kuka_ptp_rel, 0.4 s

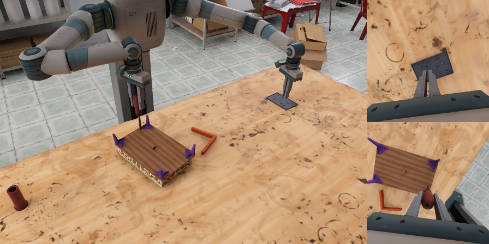R joints 85 51 -84 127 -91 94 -34, 480 -231 963, 0 0 -100, -94 -35 0, 36. L joints 61 57 -63 70 -107 86 -92, 643 565 817, 1 3 -100, -98 22 0, 6. Torso joints 706. Base. Camera 1458 -644 1684, -66 44 -62, 55 83 0

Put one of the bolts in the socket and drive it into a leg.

R: PTP_REL {A1 -0.34, A2 0.07, A3 -0.14, A4 -0.16, A5 -0.40, A6 -0.20, A7 -0.24}
R: GRIP(0.0)
L: PTP_REL {A1 0.03, A2 -0.06, A3 -0.01, A4 -0.09, A5 -0.01, A6 0.02, A7 -0.04}
L: GRIP(7.6)
